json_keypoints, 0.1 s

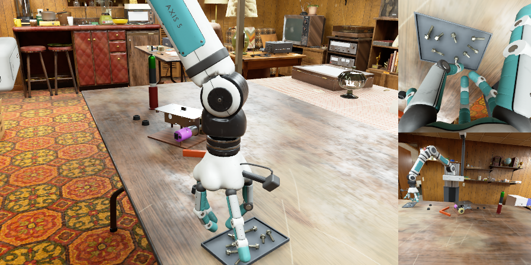R 496 -358 47, 0 1 -100, -90 44 0, 18, tips 0 -17 147, 112 -36 130, 10 14 147, -10 14 147, -113 -36 129. Base. Camera 230 -858 437, 38 86 -35, 92 -40 0
{"arm": {"points": [496.4, -358.6, 166.9, 513.3, -366.3, 46.9, 479.3, -349.7, 47.0], "thumb": [0.0, -16.7, 146.7], "index": [111.8, -36.5, 130.2], "middle": [9.9, 13.7, 146.7], "ring": [-10.1, 13.9, 146.8], "little": [-113.3, -36.4, 128.7]}, "base": [0.0, 0.0, 0.000]}

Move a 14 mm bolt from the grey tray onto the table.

{"arm": {"points": [503.2, -378.4, 154.0, 519.8, -385.8, 33.9, 485.9, -369.5, 34.1], "thumb": [0.0, -16.6, 146.7], "index": [112.7, -36.5, 129.8], "middle": [10.0, 14.0, 146.8], "ring": [-10.2, 14.2, 147.0], "little": [-112.6, -36.4, 129.0]}}
